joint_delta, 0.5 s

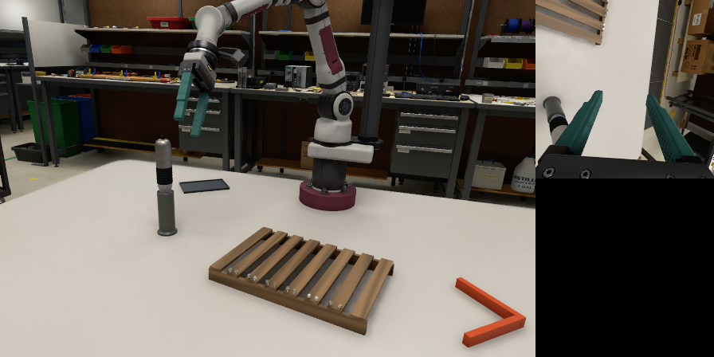R joints 41 16 98 23 53 15, 430 -235 288, 59 6 -81, 81 -4 59, 62. Camera 1126 136 428, -91 -27 -31, -29 96 3

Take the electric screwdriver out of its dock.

R510554351183656311500
